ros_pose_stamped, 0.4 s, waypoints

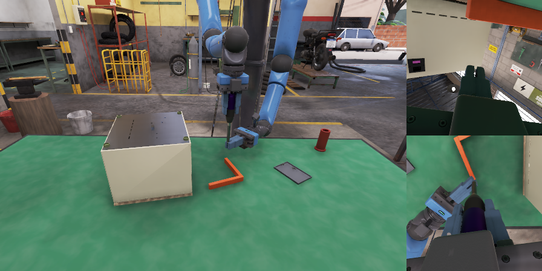R 532 131 238, 0 0 -100, 61 -79 0, 31. L 523 134 94, 94 -35 0, 35 94 0, 3. Base. Camera 1181 369 492, -78 -42 -46, -47 88 1
right_pose: {position: {x: 0.5321, y: 0.1309, z: 0.2376}, orientation: {x: -0.946, y: -0.325, z: 0.002, w: 0.000}}
right_gripper: {position: 0.0313}
left_pose: {position: {x: 0.5227, y: 0.1341, z: 0.0939}, orientation: {x: 0.126, y: 0.696, z: -0.124, w: 0.696}}
left_gripper: {position: 0.0026}
base: {forward: 0.0000, left: 0.0000, turn_left: 0.000}

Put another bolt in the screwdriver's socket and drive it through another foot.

right_pose: {position: {x: 0.5314, y: 0.1303, z: 0.2317}, orientation: {x: -0.946, y: -0.325, z: 0.000, w: 0.000}}
right_gripper: {position: 0.0214}
left_pose: {position: {x: 0.5225, y: 0.1339, z: 0.0951}, orientation: {x: 0.127, y: 0.694, z: -0.124, w: 0.698}}
left_gripper: {position: 0.0054}
base: {forward: -0.0001, left: 0.0002, turn_left: 0.000}
